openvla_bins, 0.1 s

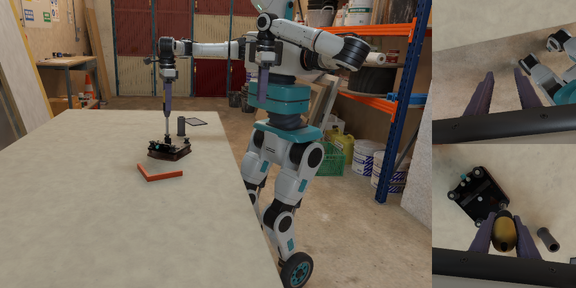R -212 -161 1391, -5 95 32, -32 -32 89, 34. L 164 -165 1163, -4 95 32, -3 -32 95, 40. Base. Camera 491, 4 -95 -32

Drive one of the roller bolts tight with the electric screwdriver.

128 129 128 128 128 128 48 128 128 128 128 128 128 80 128 128 128
